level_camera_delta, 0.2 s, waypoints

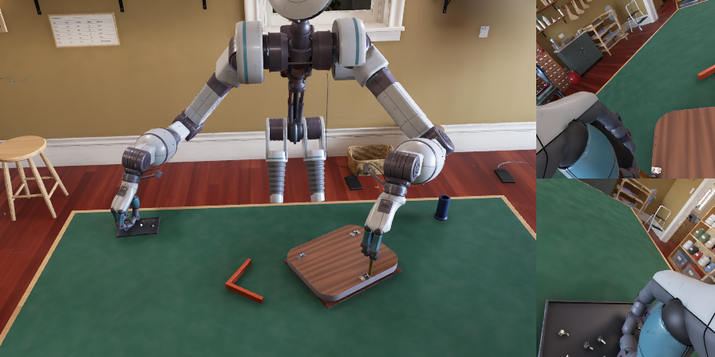R -543 1034 1323, 1 100 -3, -48 -3 -88, 0, tips 25 48 133, 28 67 135, 9 56 79. L 284 878 1000, -2 100 1, 45 1 89, 22, tips 24 -37 153, 34 -79 154, 9 -80 155. Base. Camera 1795, -1 53 85, 100 3 0

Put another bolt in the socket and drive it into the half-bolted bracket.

R500497500500500500500t500504499i500497499m500500500 L500499500500500500485t501474491i498513496m499513494 B500500500
